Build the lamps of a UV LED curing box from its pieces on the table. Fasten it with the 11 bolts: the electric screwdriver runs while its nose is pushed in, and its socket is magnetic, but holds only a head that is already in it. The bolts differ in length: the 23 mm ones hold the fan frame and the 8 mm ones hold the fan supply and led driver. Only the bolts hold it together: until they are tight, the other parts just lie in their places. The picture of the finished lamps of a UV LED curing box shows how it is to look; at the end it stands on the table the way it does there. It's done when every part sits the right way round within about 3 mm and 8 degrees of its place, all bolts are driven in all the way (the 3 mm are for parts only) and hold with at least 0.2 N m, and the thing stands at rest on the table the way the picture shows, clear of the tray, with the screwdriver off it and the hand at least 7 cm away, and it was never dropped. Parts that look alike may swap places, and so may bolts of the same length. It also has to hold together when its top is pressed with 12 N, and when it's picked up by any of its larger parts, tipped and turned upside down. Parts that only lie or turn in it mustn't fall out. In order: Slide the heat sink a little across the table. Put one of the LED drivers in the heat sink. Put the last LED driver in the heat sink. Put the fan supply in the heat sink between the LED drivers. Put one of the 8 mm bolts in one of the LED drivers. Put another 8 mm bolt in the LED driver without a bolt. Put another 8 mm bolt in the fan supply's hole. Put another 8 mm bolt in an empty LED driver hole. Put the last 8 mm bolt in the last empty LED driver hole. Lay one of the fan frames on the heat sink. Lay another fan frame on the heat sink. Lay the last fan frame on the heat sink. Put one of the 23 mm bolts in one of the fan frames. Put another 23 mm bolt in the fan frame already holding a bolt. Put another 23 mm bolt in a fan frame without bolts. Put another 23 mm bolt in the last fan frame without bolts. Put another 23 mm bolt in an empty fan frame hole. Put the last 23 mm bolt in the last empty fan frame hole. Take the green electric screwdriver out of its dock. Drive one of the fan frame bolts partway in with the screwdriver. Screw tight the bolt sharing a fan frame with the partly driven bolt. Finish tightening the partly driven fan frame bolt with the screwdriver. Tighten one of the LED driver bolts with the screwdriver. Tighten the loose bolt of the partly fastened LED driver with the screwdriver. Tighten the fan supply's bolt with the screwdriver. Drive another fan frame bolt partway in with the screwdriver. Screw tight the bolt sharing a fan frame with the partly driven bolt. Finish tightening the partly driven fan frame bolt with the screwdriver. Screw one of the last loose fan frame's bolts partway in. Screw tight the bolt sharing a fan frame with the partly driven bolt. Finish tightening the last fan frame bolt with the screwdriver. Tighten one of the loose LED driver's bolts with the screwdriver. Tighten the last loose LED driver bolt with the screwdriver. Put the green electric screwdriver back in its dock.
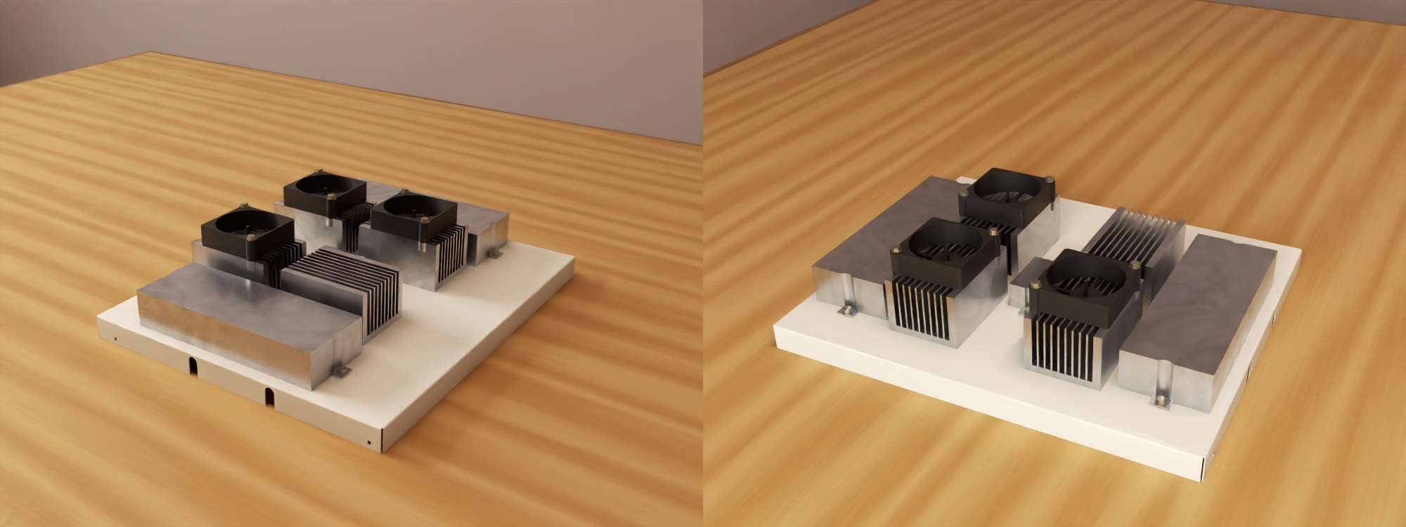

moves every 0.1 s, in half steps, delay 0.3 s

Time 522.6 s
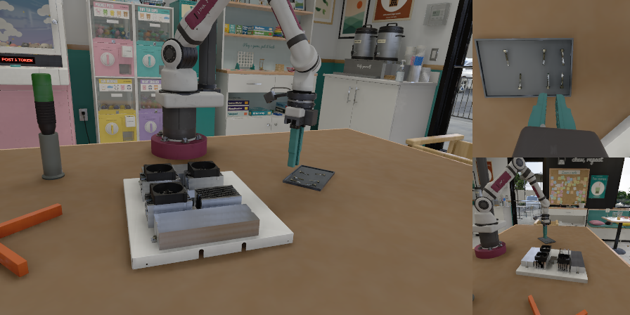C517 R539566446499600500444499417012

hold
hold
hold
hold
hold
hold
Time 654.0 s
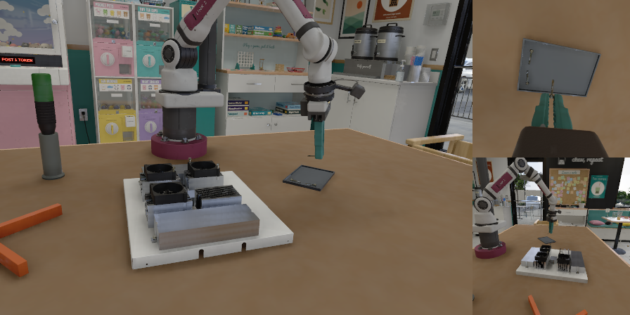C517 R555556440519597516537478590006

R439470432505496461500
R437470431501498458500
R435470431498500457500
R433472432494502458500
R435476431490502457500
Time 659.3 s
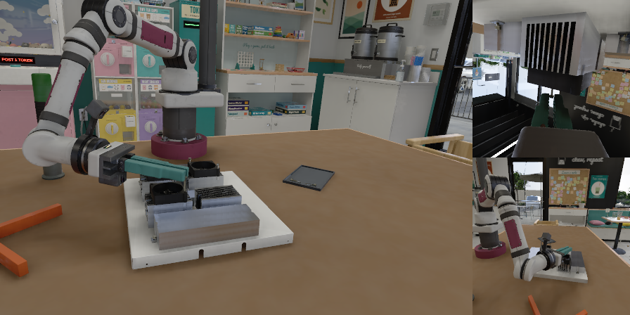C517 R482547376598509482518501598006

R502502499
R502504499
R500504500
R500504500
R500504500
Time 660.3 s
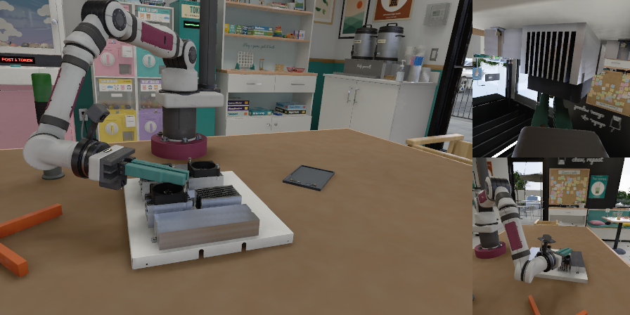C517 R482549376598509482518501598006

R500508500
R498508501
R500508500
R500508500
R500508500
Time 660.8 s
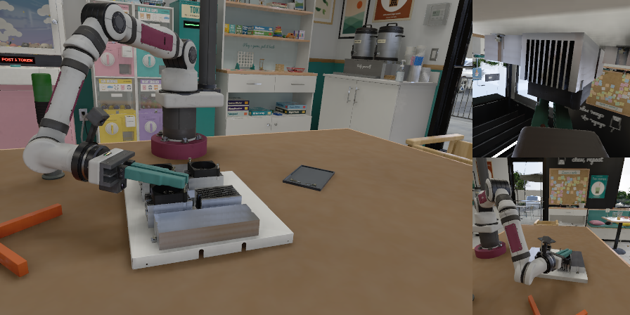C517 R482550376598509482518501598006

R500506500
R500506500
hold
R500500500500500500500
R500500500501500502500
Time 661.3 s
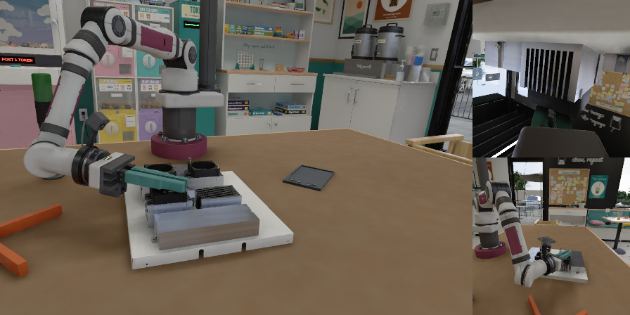C517 R482552376598508482518501598006

hold
hold
hold
hold
hold
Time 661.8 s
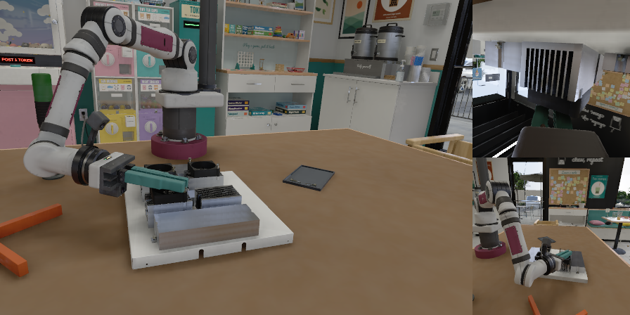C517 R482552376598509482518501598006

hold
hold
hold
hold
hold
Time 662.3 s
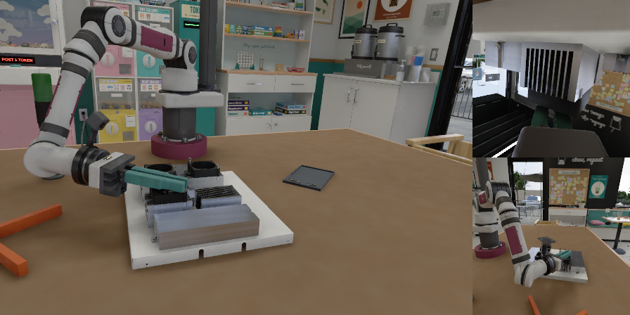C517 R482552376598509482518501598006

hold
hold
hold
hold
hold
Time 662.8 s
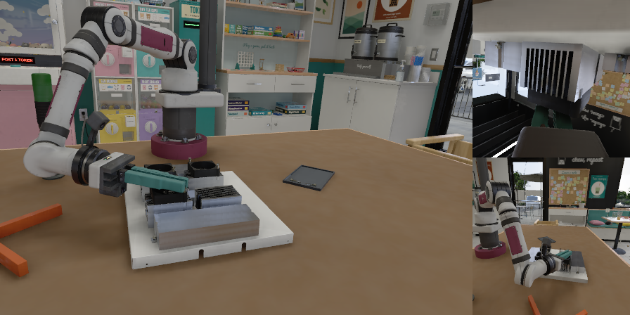C517 R482552376598509482518501598006

hold
hold
hold
hold
hold
hold
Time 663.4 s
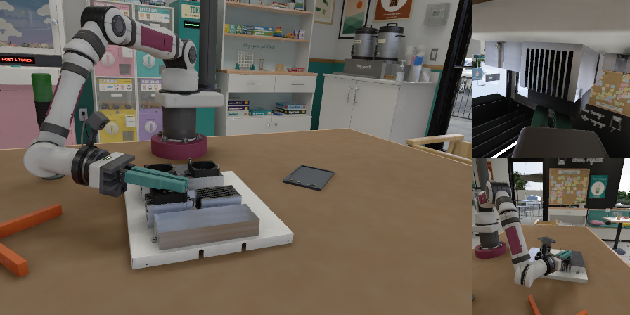C517 R482552376598509482518501598006

hold
hold
hold
hold
hold
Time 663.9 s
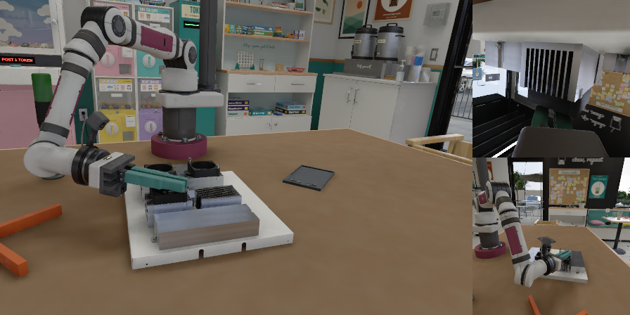C517 R482552376598509482518501598006

hold
hold
hold
hold
hold
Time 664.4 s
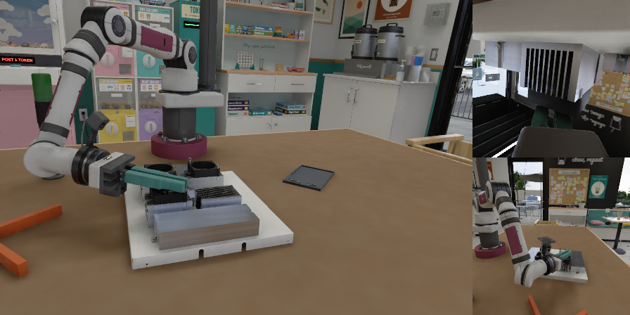C517 R482552376598509482518501598006

hold
hold
hold
hold
hold
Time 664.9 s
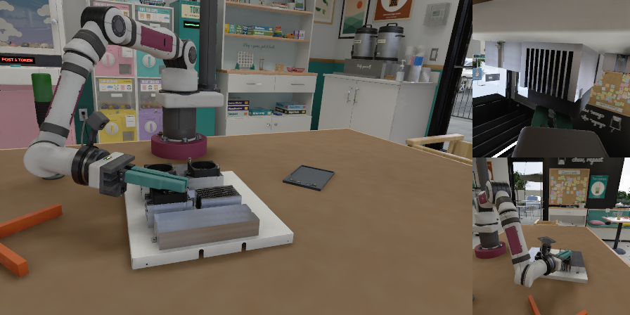C517 R482552376598509482518501598006

hold
hold
hold
hold
hold
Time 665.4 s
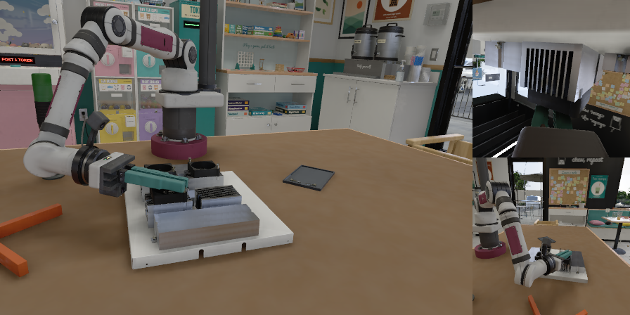C517 R482552376598509482518501598006

hold
hold
hold
hold
hold
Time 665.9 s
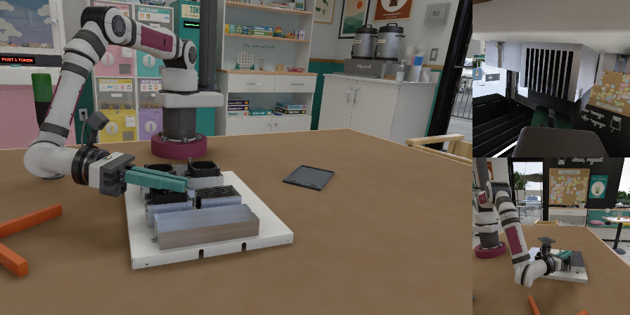C517 R482552376598509482518501598006

hold
hold
hold
hold
hold
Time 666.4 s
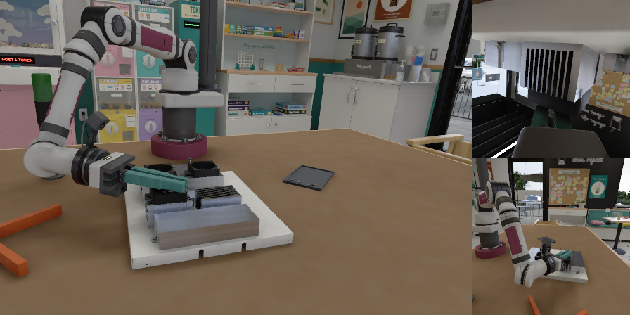C517 R482552376598509482518501598006

hold
hold
hold
hold
hold
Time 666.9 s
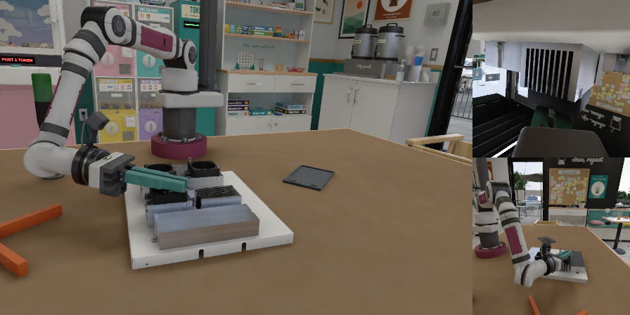C517 R482552376598509482518501598006

hold
hold
hold
R500500500500500500515
R501500502500500500506
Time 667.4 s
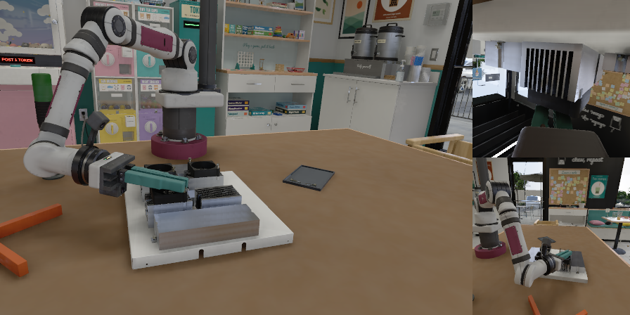C517 R482552376598509482518501598006

hold
hold
R498500501
R492492502
R483478505499498502500
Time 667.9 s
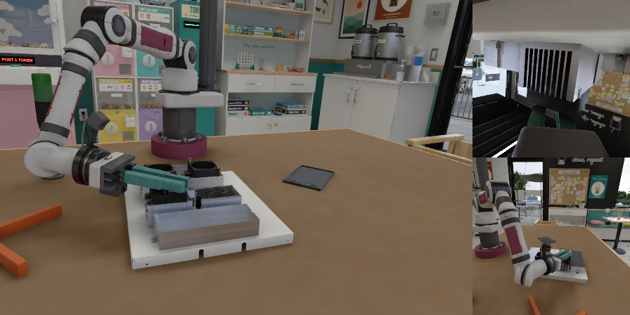C517 R482552376598509482518501598012

R485472513496494507500
R495472520491490513500
R516476533484482523500
R533480543476474532500
R545486549471466537500
R552492552468460540500
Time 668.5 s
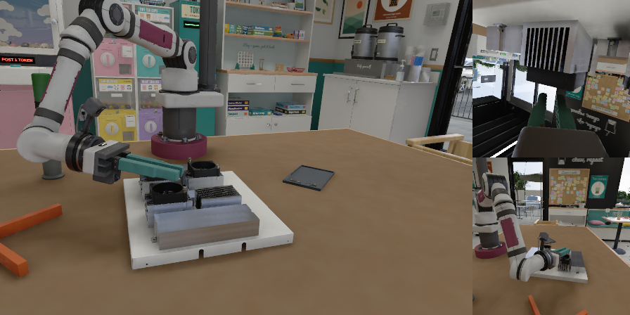C517 R480546380598515486513507599012

R554494551467456538500
R556496551467452537500
R556502551468450534500
R556506551470448534500
R556508551471446531500
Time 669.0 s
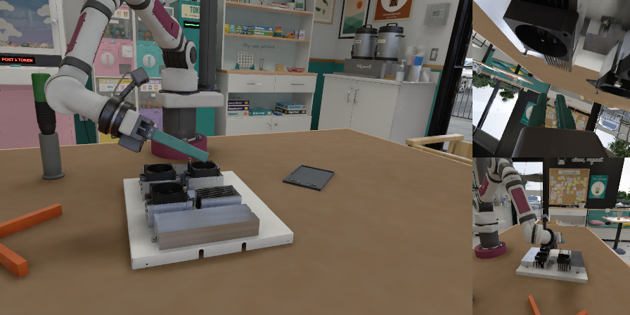C517 R491544391590543505481529594012

R556506549471446529500
R552506545473444529500
R552506543476442526500
R551508541478440525500
R551510540478440525500
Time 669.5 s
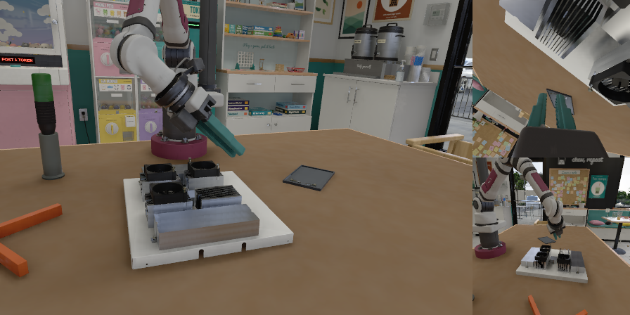C517 R505545404566571526434539564012

R548510538480438524500
R548510536483438521500
R548512536485438521500
R550514538488438522500
R552516537490438522500
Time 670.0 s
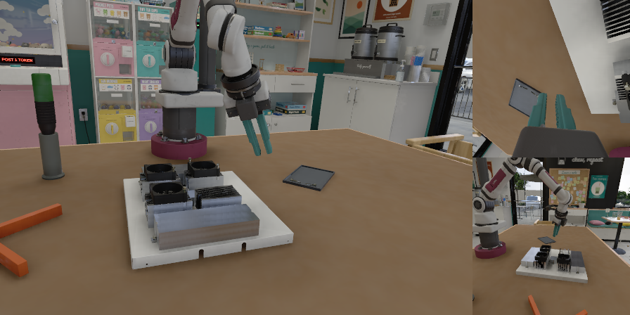C517 R518548414530589535405528512012

R554520535492438523500
R554524535494436523500
R552526537496436522500
R552526537498440521500
R552526535498442523500
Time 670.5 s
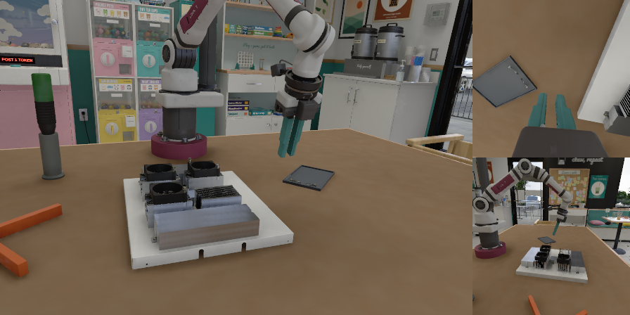C517 R531551423491595531411506455012

R549532532500450523500
R543538525501458518500
R532542518502468514500
R520542511502478508500
R510536505501490504500
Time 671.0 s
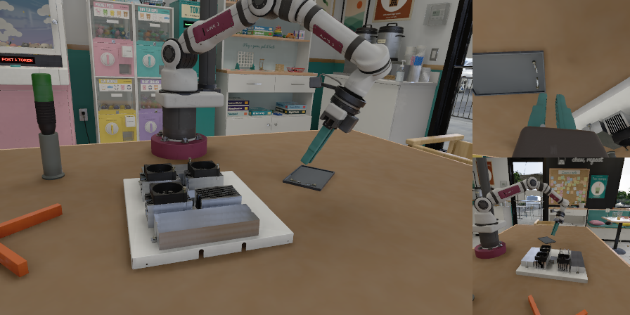C517 R544558432458589516447489416012

R504526501
R501516498
hold
hold
hold
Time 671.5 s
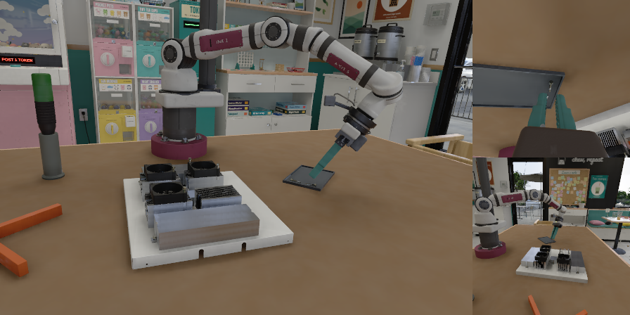C517 R549567434448585509463487408012

hold
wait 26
R502504499
R502508501499500498500
R502510501
R502508499
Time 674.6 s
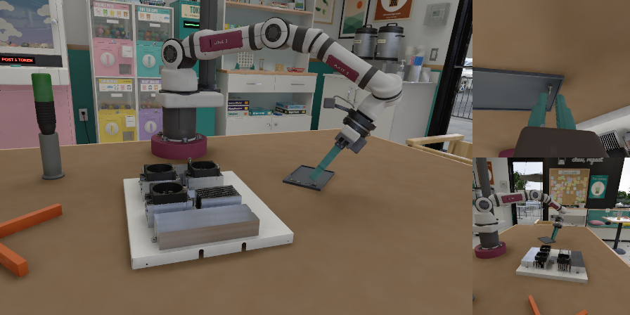C517 R549568434449586509462487408012

R502508499
R500506500
R500504500
R500504500
hold
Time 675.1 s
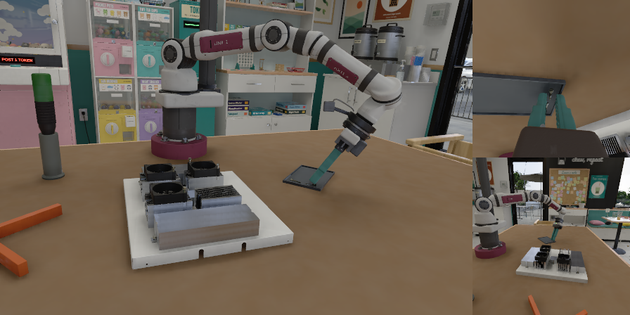C517 R550570434450586509462487408012

R501504502
R501502502500500500488
hold
hold
hold
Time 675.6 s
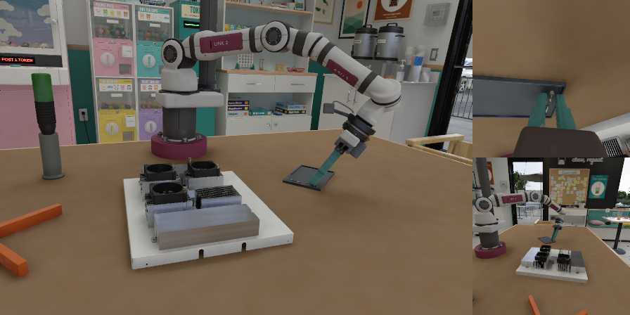C517 R550571434450586509462487408012

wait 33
R499498498
R499488498500498500500
R499476498499494498500
R501472502501482496500
R499476504502466493500
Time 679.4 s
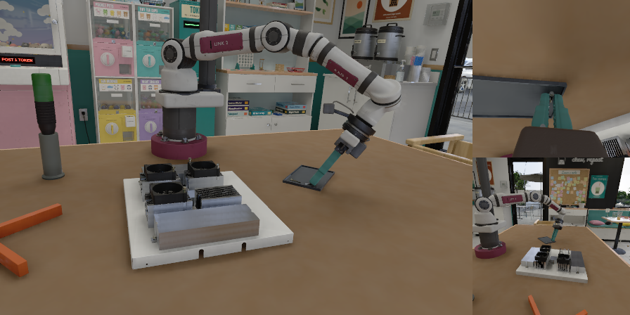C517 R550571434450586509462487408006

R502482506502450491500
R504488505500438492500
R504492505498432494500
R504496507499428496500
R505500509498430501500
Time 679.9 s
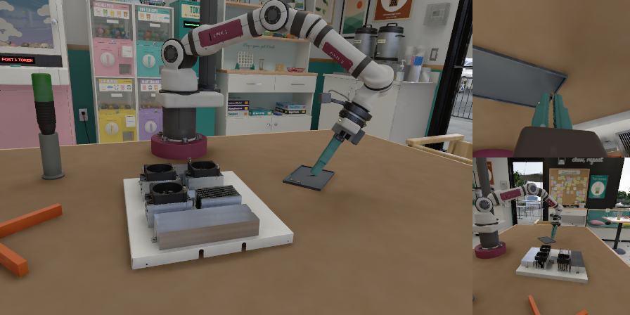C517 R550565435454589495489489401006

R503502510495436504500
R502506508495444505500
R502510506496452507500
R502516506496462507500
R499518504495472505500
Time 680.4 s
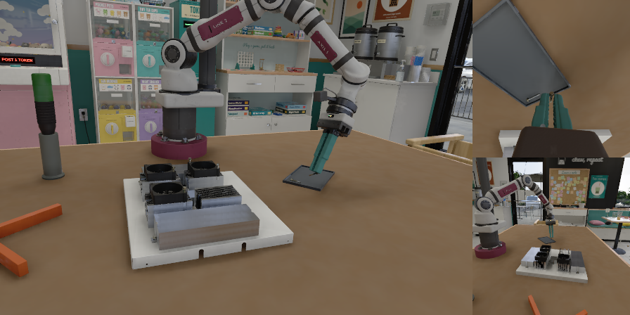C517 R551565436466588468547487413006

R499520502497484503500
R500518500
R502512499500498500500
R502506499
R500504500
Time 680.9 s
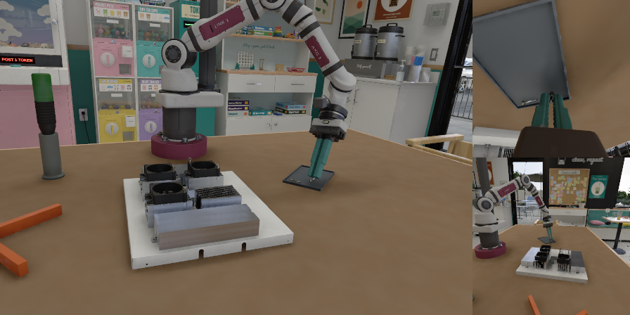C517 R552570437472586457569487429006

R500504500
hold
R500502500
hold
hold
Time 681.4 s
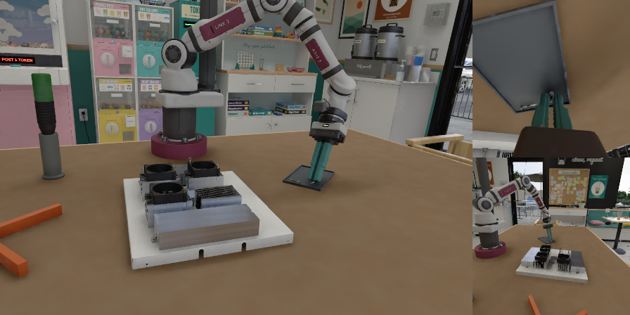C517 R552571437472586457569487429006

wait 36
R500500500500500500514
R499500498500500500506
hold
hold
R498496501
R499484502
R501476502495500505500
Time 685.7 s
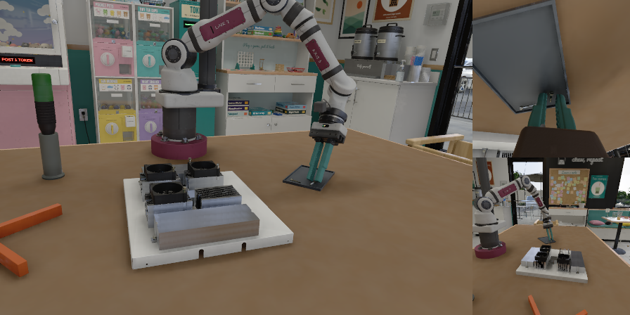C517 R552571437472586457569487429012

R500478500490500515500
R500484500484500525500
R500486500476502534500
R502488499474502539500
R502492499472500541500
